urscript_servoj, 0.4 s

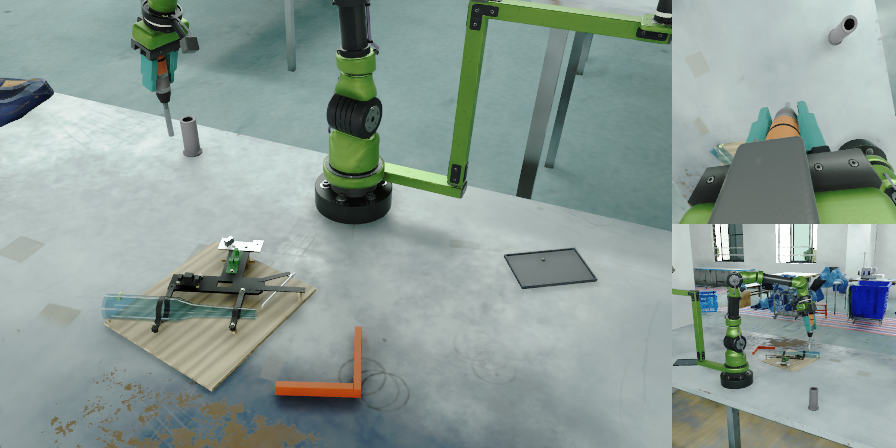R joints 11 -3 -44 101 -39 81 27, 167 -341 297, -7 -31 -95, -98 19 1, 35. Camera 1054 430 787, -73 -33 -60, -41 91 0
servoj([0.1974, -0.0477, -0.7632, 1.7664, -0.6885, 1.4179, 0.4686])
rq_move(160)

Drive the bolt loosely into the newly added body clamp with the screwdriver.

servoj([0.1013, 0.0508, -0.6440, 1.7112, -0.6828, 1.4721, 0.7027])
rq_move(255)
